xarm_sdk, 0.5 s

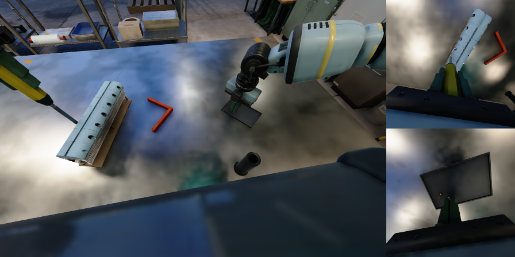R 525 -240 788, 0 2 -100, -81 -59 -1, 2. L 505 323 1016, -1 -1 -100, 0 -100 1, 30. Base. Camera 209 -11 1206, 51 -9 -86, -17 -99 0
right.set_servo_cartesian([524.8, -239.5, 788.4, -179.2, 0.8, -54.1])
right.set_gripper_position(13)
left.set_servo_cartesian([504.9, 323.1, 1015.8, 179.3, 0.4, -0.1])
left.set_gripper_position(229)
base.move(0.0, 0.0, 0.0)

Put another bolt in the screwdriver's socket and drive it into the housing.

right.set_servo_cartesian([526.8, -157.6, 820.7, -161.1, 5.9, -20.4])
right.set_gripper_position(1)
left.set_servo_cartesian([514.0, 272.7, 1064.2, 179.4, 0.4, -0.2])
left.set_gripper_position(2)
base.move(-0.1, 0.0, 0.0)
